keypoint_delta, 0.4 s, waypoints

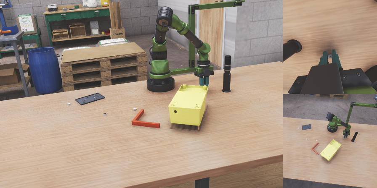R 316 578 1448, 2 100 -6, -97 0 -26, 17. Camera 604, -3 38 93, 100 7 0

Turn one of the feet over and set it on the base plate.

R507510450521472401530472404
